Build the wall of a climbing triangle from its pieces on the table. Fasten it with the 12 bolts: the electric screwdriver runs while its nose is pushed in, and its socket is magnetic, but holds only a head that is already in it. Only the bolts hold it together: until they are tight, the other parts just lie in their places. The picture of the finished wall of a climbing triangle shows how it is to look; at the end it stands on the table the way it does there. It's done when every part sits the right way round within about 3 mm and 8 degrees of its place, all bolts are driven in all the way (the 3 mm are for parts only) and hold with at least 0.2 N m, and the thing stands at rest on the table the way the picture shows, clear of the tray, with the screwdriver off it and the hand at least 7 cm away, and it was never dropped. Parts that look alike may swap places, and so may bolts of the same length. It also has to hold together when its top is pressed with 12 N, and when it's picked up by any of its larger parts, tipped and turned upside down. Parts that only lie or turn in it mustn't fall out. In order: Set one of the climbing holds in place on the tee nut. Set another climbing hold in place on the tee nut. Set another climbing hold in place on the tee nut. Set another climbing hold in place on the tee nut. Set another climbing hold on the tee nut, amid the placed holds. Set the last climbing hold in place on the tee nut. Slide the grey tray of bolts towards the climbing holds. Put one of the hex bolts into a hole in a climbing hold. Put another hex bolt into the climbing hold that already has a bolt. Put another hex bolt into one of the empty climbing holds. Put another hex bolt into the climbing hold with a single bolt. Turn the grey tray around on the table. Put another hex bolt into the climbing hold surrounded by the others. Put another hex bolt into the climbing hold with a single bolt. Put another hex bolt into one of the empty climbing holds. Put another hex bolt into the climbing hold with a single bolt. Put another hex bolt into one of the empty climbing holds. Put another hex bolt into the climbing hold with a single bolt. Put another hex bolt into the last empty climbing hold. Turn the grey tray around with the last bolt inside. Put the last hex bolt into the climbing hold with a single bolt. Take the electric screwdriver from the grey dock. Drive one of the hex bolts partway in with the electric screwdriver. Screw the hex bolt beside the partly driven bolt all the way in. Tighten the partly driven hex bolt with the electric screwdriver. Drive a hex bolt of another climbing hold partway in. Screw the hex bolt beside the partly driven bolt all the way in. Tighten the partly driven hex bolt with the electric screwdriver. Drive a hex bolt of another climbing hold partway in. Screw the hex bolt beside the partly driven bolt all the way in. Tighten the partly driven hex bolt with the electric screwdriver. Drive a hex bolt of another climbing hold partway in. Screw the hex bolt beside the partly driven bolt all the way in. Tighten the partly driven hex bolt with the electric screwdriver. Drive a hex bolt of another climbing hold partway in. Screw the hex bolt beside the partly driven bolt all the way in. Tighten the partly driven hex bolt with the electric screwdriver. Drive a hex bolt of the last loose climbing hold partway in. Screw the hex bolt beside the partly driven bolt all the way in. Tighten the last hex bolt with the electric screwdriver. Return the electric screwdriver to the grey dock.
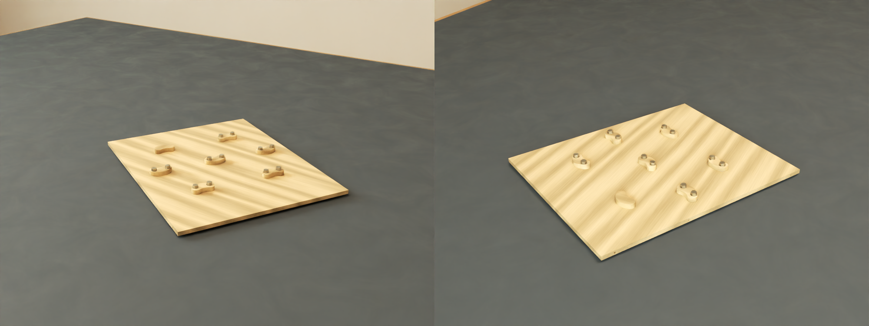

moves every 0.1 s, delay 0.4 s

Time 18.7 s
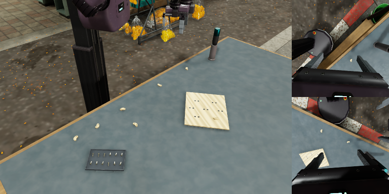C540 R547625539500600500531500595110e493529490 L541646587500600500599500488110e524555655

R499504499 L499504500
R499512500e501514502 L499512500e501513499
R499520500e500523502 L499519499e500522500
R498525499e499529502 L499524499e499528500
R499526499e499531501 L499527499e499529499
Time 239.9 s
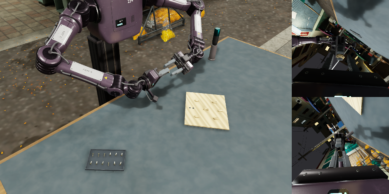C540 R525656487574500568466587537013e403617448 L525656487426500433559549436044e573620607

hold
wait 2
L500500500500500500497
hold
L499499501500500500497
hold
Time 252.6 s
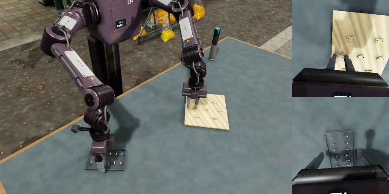C540 R458691385500600500503500600110e417595443 L554692459500600500599501483026e542598530

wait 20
L499500502
L499502502
L499503503
L500503504500501500500
L500502504
hold
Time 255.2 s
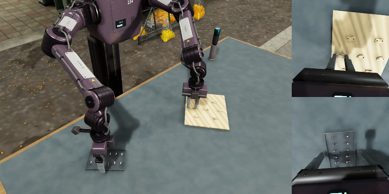C540 R458693385500600500503500600110e417596443 L554692459499600500599501483026e542598530

hold
hold
hold
hold
hold
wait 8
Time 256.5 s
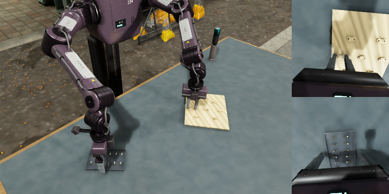C540 R458693385500600500503500600110e417596443 L554694459500600500598501482026e542599530

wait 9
L500499504
L499498504
L499498503
hold
L499500502
L500501502
L500500503499499500500
L500500503
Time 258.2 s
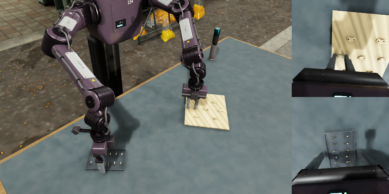C540 R458693385500600500503500600110e417596443 L554693460499600500598501482026e542599530

L500500503500500500500
hold
hold
hold
hold
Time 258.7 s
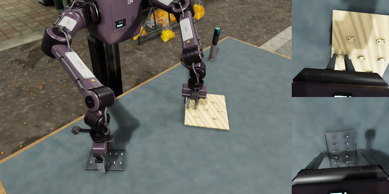C540 R458692385500600500503500600110e417596443 L554694460500600500599500483026e543599531

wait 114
L500500502500500500514
hold
hold
R500499502
hold
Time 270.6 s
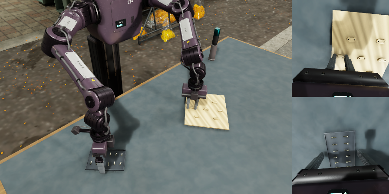C540 R458693385500600500503500600110e417596443 L554694460500600500598500483026e543599530

R502500503 L500497503
R503503504 L500494503
R503505505 L500487502
R501505504 L500481501e497488498
R499503503e506501500 L500481502
